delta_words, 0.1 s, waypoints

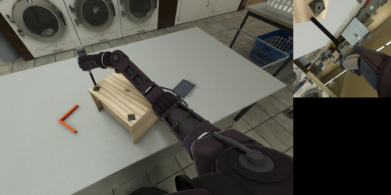R -288 374 519, -65 9 75, -74 15 -66, 0, tips 30 53 86, 17 30 60, 4 28 60, -7 24 55, -18 24 55. Base. Head -26 51. Camera 697, 0 78 62, 100 0 0

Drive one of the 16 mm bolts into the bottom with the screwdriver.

R up 2 tipaway 0t498503499i502509484m499508487r499511488l500510484 B500500500 E501500
